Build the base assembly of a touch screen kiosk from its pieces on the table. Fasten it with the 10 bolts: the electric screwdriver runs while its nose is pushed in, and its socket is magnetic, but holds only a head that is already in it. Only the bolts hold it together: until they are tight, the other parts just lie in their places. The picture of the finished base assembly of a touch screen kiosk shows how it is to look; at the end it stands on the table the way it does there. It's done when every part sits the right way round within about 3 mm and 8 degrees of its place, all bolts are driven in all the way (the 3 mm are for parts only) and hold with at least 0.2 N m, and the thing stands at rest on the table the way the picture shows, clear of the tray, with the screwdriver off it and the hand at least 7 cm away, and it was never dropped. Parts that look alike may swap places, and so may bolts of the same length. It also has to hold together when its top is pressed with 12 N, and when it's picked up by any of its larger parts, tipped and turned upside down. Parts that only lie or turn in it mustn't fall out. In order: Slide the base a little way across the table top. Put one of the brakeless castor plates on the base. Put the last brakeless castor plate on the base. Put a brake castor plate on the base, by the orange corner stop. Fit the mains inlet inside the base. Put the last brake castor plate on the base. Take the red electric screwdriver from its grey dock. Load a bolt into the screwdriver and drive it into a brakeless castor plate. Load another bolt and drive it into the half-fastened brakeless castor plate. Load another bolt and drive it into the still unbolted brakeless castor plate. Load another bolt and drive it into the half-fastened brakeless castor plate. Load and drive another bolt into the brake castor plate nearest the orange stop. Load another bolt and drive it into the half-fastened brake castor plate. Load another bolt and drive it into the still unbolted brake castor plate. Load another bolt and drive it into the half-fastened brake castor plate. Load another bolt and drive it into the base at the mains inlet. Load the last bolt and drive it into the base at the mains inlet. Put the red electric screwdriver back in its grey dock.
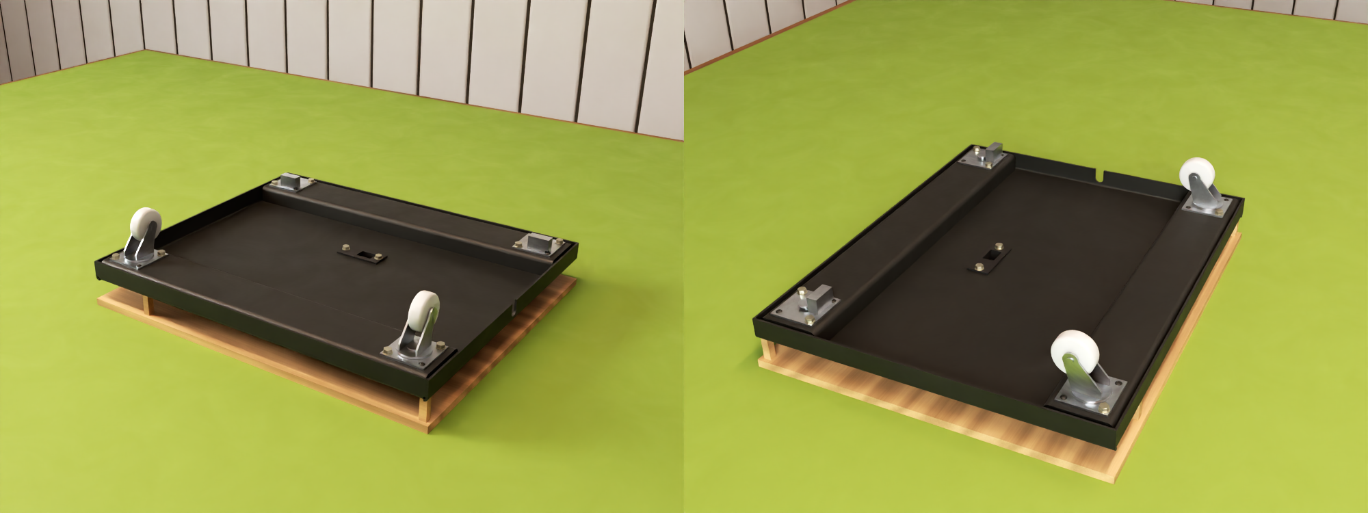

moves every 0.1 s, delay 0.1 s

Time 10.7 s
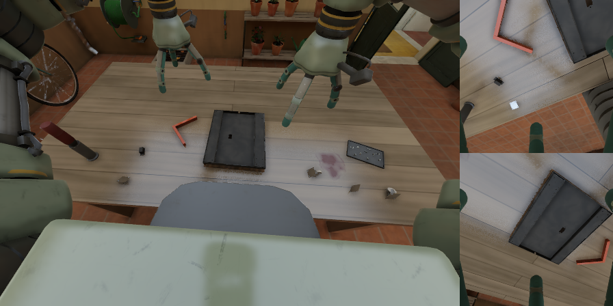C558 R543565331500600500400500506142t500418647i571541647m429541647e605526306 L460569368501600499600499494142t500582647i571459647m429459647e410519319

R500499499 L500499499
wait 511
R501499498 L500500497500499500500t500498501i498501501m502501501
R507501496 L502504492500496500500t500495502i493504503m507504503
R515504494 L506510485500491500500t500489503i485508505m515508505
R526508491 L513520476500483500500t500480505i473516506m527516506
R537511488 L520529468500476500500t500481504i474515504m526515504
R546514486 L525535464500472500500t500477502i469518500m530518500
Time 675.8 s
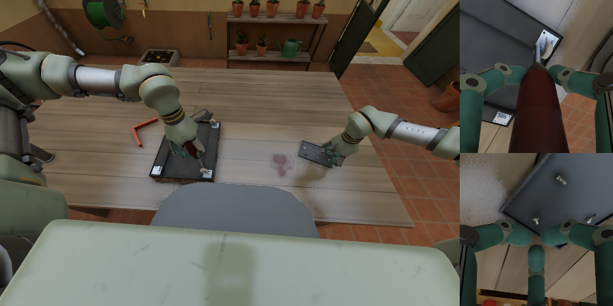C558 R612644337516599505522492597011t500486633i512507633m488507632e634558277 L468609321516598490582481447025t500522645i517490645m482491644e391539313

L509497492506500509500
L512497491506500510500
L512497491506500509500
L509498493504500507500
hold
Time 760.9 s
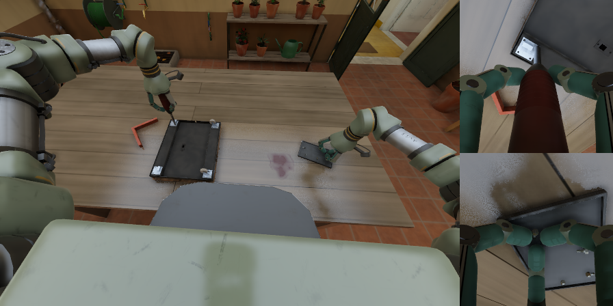C558 R609649345492599508405495470011t500486633i512507633m489507632e631578273 L431611380501600500584499446025t500522645i515488645m482492645e398539318

Lt501479489
Lt501479489
Lt501479489
Rt500502499i497499498m503498498 Lt501479489
Rt500504498i494497497m506497497 L499506499t501479489
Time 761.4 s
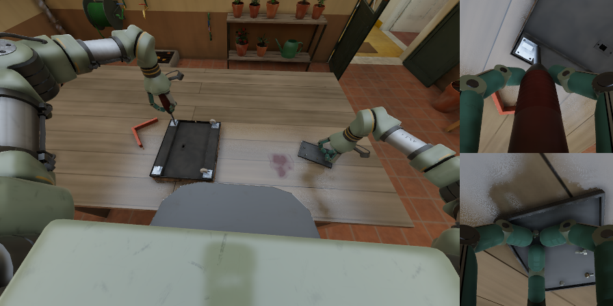C558 R608650345493599508405495470010t500487632i511506632m489507632e631578273 L431611380501600500584499446025t500522645i515488645m482492645e398539318

Rt500505497i493496495m507496495 Lt501479489
Ri495497497m505497497 Lt501479489
Rt500502499i497498499m502498499 Lt501479489
Rt500500501i498499500m501500500 Lt501479489
Rt500501501 Lt501479489
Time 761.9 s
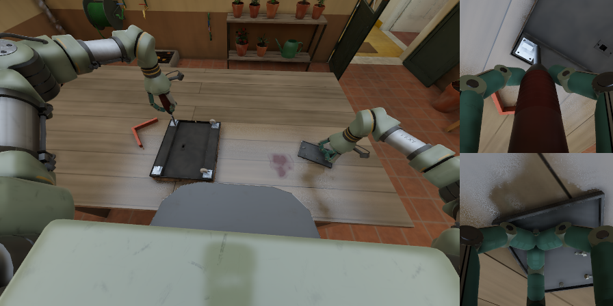C558 R608650345492599507405495470001t500491630i507504630m493503630e631578273 L431612380501600500584499446025t500522645i515488644m482492645e398539318

R499498500 Lt501479489
R499497500m502499500 Lt501479489
R499496500t500502500i498499499 L499505499t501479489
R499493500 Lt501479489
R500490500i497498498m502499499 L499506499t501479489
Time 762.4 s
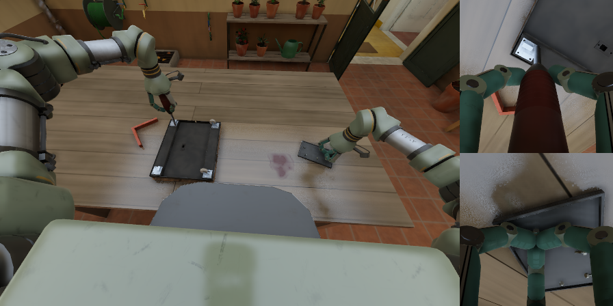C558 R608650345492599507405495470000t500491631i507504631m493504631e631578273 L432612380501600500584499446025t500522645i515488644m482492645e398539318

R499487499t500502499m503499499 Lt501479489
R499485499 L499506499t501479489
R499485499 Lt501479489
R500488500 Lt501479489
R499492500i496498498 Lt501479489
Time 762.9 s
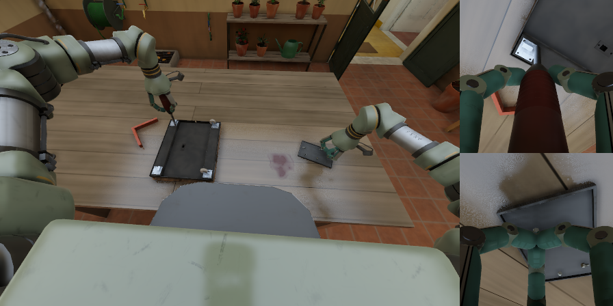C558 R608645345492599508405495470000t500492631i507504631m494504631e632576273 L432612380501600500584499446025t500522645i515488644m482492645e398540318

Lt501479489
Lt501479489
Rm503498498 Lt501479489
Lt501479489
Lt501479489
